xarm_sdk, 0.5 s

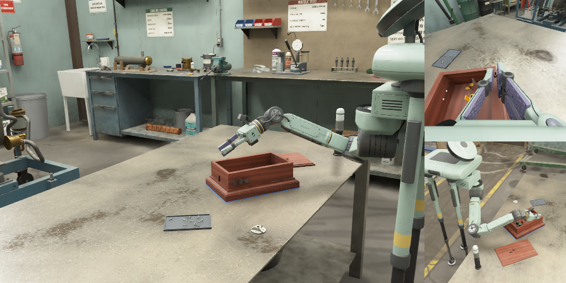R 781 28 896, 49 74 -46, 80 -60 -11, 6. Base. Camera -55 1309 1359, 55 -79 -27, -82 -57 -3
arm.set_servo_cartesian([781.3, 28.1, 895.6, -166.4, -62.0, 41.2])
arm.set_gripper_position(43)
base.move(0.0, 0.0, 0.0)

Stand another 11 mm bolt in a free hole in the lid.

arm.set_servo_cartesian([735.1, -63.9, 911.0, -143.8, -33.8, 4.6])
arm.set_gripper_position(2)
